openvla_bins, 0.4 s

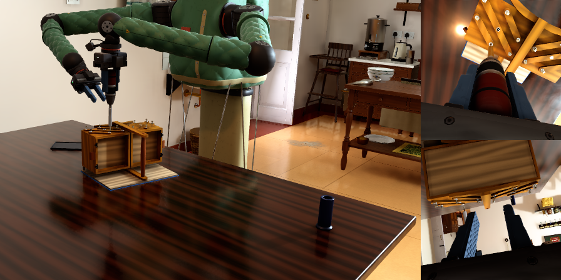R -436 -163 1953, 58 72 -39, 68 -16 71, 33. L -343 -179 1719, -7 96 27, 60 -18 78, 35. Camera 631, 5 -96 -27

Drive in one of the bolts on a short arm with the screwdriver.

128 128 128 128 128 128 77 124 128 130 128 129 126 59
